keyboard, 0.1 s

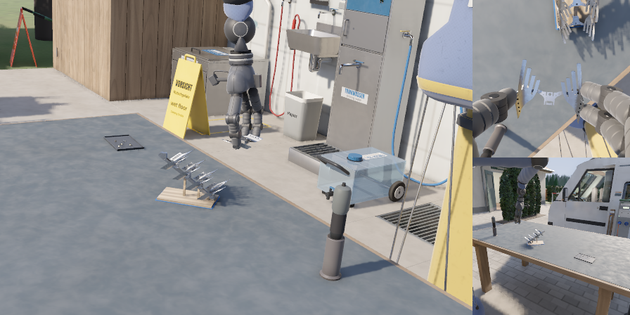R 56 436 1457, 12 99 -9, 37 4 93, 77, tips 0 -53 176, 15 44 178, -15 47 178. Base. Camera 657, 3 32 95, 100 -8 0

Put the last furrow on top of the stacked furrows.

> a10 w4 i1 e7 l1 x15
